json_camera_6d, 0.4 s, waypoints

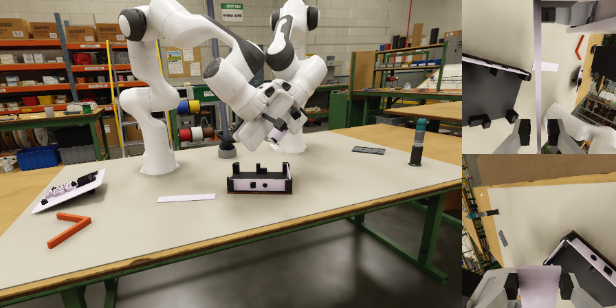R 147 -63 789, 71 58 41, -64 77 0, 42. L 133 -99 890, -63 77 0, -71 -58 -40, 18. Camera 1172, -5 -96 -29
{"right": {"position": [0.147, -0.063, 0.789], "rotation": [0.314, 0.259, -0.913, -0.635, 0.772, 0.001], "gripper": 0.042}, "left": {"position": [0.133, -0.099, 0.890], "rotation": [0.310, 0.256, -0.916, -0.708, -0.581, -0.402], "gripper": 0.018}}

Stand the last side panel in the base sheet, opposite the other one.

{"right": {"position": [0.147, -0.063, 0.789], "rotation": [0.314, 0.260, -0.913, -0.636, 0.772, 0.001], "gripper": 0.032}, "left": {"position": [0.133, -0.099, 0.890], "rotation": [0.310, 0.262, -0.914, -0.703, -0.584, -0.406], "gripper": 0.000}}
